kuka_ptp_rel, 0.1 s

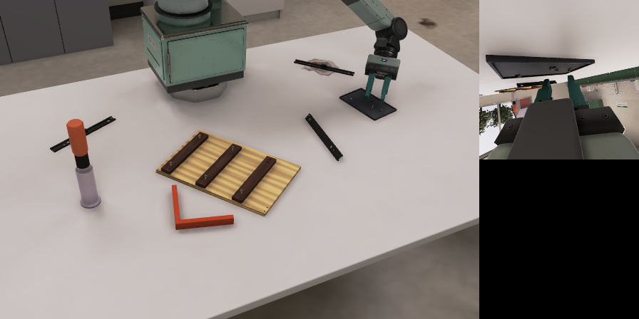R joints -76 89 -10 43 -37 81 -45, 317 449 38, 59 -57 -58, 70 72 0, 34. Camera 1382 -508 884, -70 34 -63, 42 91 2

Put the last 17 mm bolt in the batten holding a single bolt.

PTP_REL {A1 0.20, A2 0.38, A3 0.04, A4 -0.70, A5 0.20, A6 0.46, A7 0.02}
GRIP(11.1)
